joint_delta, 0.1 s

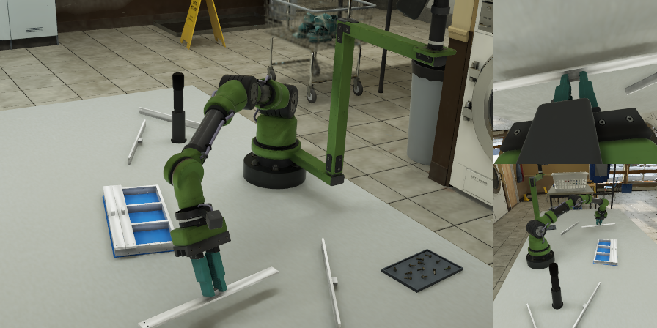R joints -39 65 4 42 0 72 93, 437 480 818, -7 42 -91, -99 -17 0, 17. Camera 950 1445 1538, -47 -79 -40, -87 50 3

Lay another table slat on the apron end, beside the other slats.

R536437518581496513421483
